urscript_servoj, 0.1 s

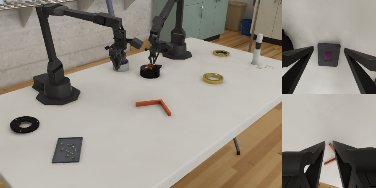R joints 31 -8 105 0 82 0, 332 -304 192, 0 1 -100, -52 85 1, 16. L joints 81 1 130 0 48 -66, 107 183 23, 0 0 -100, -55 83 0, 66. Camera 1310 -1138 703, -63 63 -45, 70 71 2
servoj([0.5454, -0.1313, 1.8278, 0.0052, 1.4396, -0.0065]) # right
rq_move(194) # right
servoj([1.4073, 0.0236, 2.2770, 0.0026, 0.8375, -1.1508]) # left
rq_move(0) # left

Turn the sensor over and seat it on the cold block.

rq_move(195) # right
servoj([1.4084, 0.0357, 2.2871, 0.0026, 0.8146, -1.1502]) # left
